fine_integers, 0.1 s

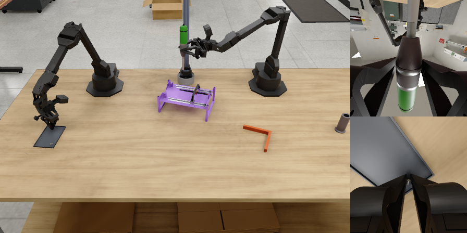R 434 -654 15, -1 1 -100, -67 -74 0, 7. L 181 -27 304, 24 -97 10, 97 24 0, 36. Camera 1519 -42 956, -78 -1 -63, -1 100 -1
43352,-65386,1509,-29260,11336,165,651,18145,-2662,30441,9703,12304,-10644,3623

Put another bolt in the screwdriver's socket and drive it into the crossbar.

43583,-65485,1507,-29242,11392,113,551,18140,-2660,30440,9707,12307,-10644,2605
